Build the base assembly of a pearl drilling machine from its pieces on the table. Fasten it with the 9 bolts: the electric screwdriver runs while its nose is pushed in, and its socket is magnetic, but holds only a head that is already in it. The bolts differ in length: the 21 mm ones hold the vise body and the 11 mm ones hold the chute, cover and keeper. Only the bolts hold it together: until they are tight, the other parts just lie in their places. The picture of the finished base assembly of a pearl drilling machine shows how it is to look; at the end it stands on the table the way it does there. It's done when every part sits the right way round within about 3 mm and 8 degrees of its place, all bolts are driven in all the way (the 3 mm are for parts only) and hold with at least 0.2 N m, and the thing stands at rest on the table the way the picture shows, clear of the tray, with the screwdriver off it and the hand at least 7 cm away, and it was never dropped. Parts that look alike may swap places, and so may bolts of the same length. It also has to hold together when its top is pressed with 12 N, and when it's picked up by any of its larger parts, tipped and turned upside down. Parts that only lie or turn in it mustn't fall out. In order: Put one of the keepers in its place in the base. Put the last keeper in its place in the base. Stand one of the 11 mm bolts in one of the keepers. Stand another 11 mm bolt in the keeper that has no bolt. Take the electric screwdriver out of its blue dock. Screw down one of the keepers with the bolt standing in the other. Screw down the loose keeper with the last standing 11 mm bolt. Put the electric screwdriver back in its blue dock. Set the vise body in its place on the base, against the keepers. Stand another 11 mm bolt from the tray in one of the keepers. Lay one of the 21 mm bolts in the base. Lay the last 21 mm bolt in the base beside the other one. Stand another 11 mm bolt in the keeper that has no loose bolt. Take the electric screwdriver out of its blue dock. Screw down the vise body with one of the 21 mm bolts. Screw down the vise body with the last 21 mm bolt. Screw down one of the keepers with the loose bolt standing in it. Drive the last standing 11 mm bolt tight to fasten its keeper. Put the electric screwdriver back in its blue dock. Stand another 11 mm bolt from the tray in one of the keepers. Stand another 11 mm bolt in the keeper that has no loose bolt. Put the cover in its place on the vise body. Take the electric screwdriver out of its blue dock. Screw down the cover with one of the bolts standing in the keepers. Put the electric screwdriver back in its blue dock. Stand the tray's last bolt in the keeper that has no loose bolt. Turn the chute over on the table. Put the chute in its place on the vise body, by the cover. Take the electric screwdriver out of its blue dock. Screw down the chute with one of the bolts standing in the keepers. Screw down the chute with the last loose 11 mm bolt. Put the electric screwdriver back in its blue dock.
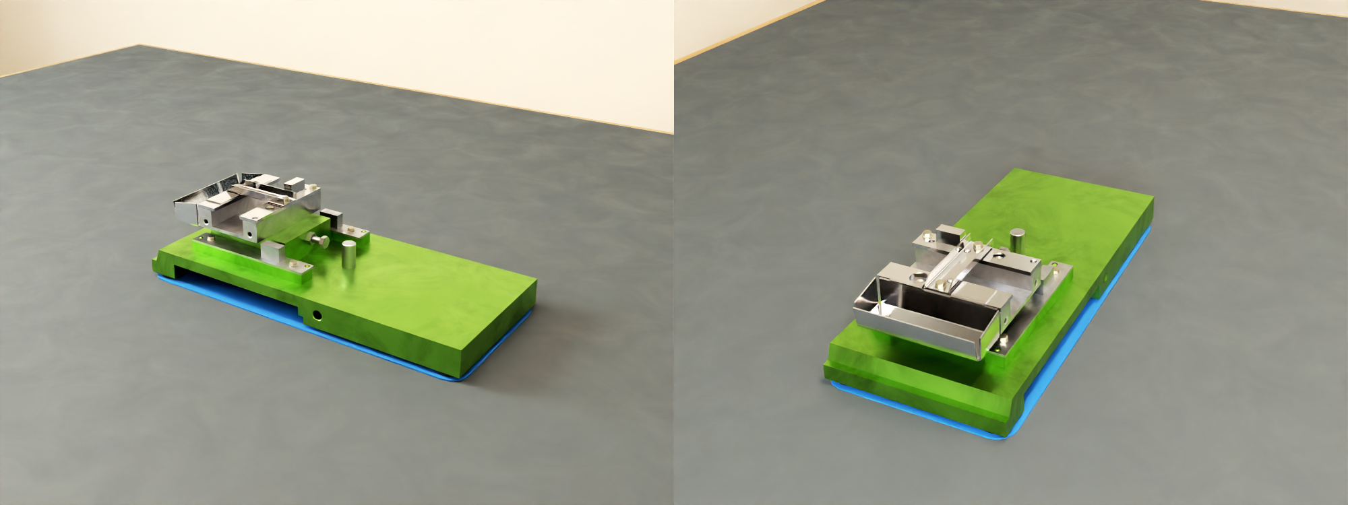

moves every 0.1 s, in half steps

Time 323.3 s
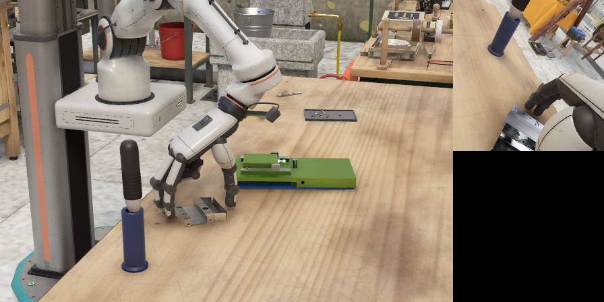C519 R490656600500600501407500464112t522500677i534633678m509633678r486557594l470556585e470561703

R499506502
R499506502
hold
hold
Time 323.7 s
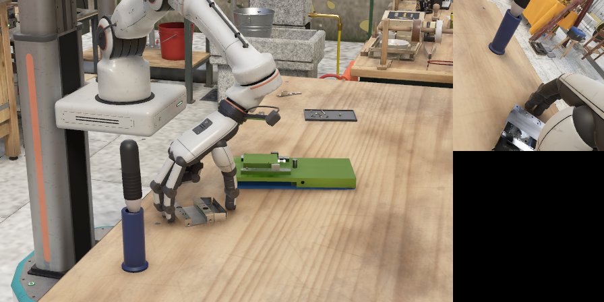C519 R490658600500600501407500464112t522500677i534633678m509633678r486557594l470556585e470561703

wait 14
Rt500504500i500495500m500496500
Rt500505500i500494500m500495500
Rt500505500i500494500m500495500
Rt500505500i500494500m500495500
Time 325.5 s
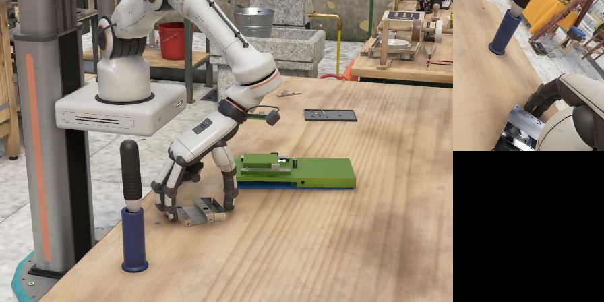C519 R490657600500600501407500464102t522504677i534627678m509628678r486557594l470556585e470561703

Rt500505500i500494500m500495500
Rt500505500i500494500m500495500
Rt500505500i500494500m500495500
Rt500505500i500499500m500495500
